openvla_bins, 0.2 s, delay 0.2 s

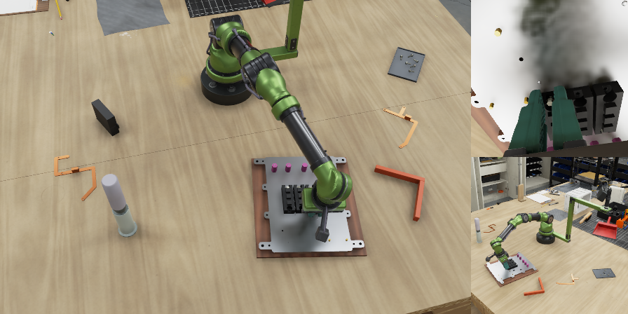R 201 134 1139, -1 35 94, -100 2 -2, 13. Camera 1033, 0 -61 -79

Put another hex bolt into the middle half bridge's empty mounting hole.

133 116 126 130 118 114 34
